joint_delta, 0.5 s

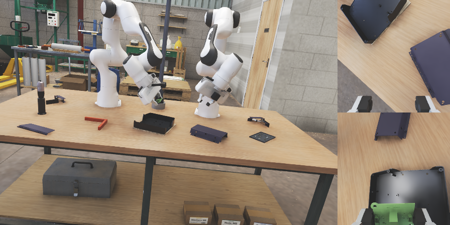R joints 23 8 19 140 78 31 -93, 420 6 167, -8 65 -76, 89 -30 -34, 44. L joints -11 -4 17 144 41 48 3, 496 256 206, -6 -46 -88, -47 79 -39, 52. Camera 1781 46 527, -95 2 -30, -1 99 10

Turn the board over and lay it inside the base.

R526505512512409435419490 L493490496516373450399500
